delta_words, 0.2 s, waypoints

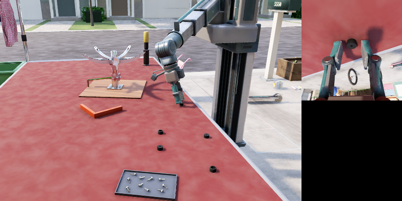R 129 427 1121, 29 95 -12, 37 1 93, 32. Base. Camera 456, 0 36 93, 100 0 0

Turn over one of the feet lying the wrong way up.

R left 1 down 8 near 1
